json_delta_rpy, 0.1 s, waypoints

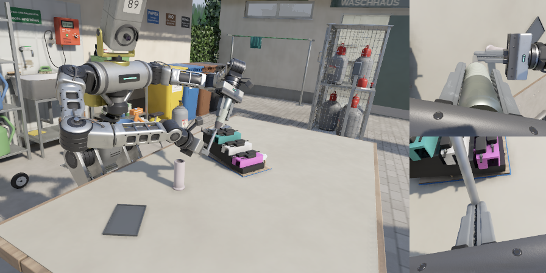R 473 33 120, 21 80 -57, 97 -26 -1, 1. L 499 108 258, 5 -51 -86, -45 -78 44, 34. Base. Camera 963 -850 526, -46 83 -32, 86 51 7

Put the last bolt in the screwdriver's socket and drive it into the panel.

{"right": {"position": {"x": 0.4, "y": -0.7, "z": -0.3}, "rotation": {"roll": 0.1, "pitch": -0.1, "yaw": -0.3}, "grip": 0.00}, "left": {"position": {"x": -0.4, "y": -0.4, "z": 0.5}, "rotation": {"roll": 0.7, "pitch": 0.2, "yaw": -0.1}, "grip": 0.22}, "base": {"forward": -0.2, "left": 0.0, "turn_left": 0.0}}
